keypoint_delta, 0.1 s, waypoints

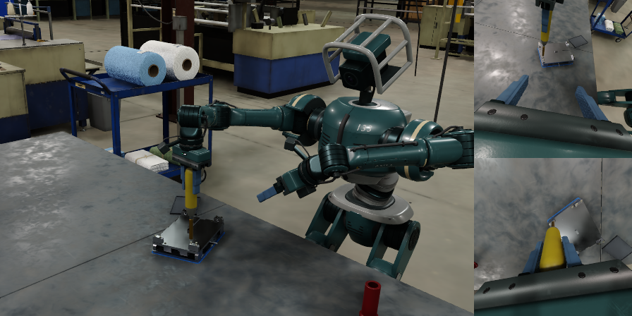R -112 575 1319, 0 100 0, -72 0 69, 34. L 114 520 1182, -57 63 53, 69 0 73, 90. Base. Camera 816, 1 34 94, 100 -3 0

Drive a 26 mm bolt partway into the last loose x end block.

R502499501473500522522500475 L501500500500500500500500500 B500500500
